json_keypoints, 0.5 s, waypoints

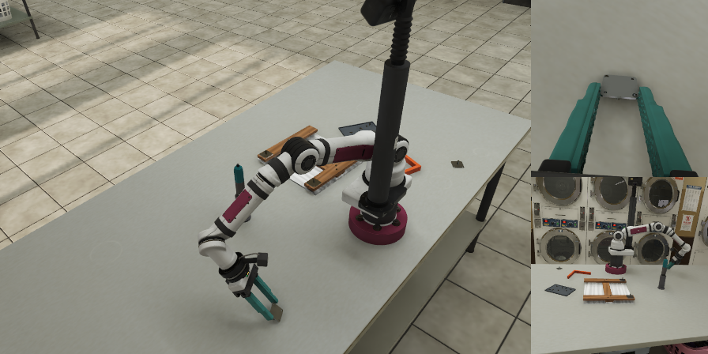R 29 448 33, -47 -25 -85, -46 89 -1, 37. Camera -442 906 975, 55 -55 -62, -73 -68 -5
{"arm": {"points": [85.4, 478.4, 134.9, 42.8, 422.7, 33.4, 16.0, 473.6, 33.0]}}

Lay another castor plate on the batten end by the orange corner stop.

{"arm": {"points": [58.2, 483.6, 155.3, 34.3, 423.4, 50.8, 20.9, 473.7, 38.5]}}
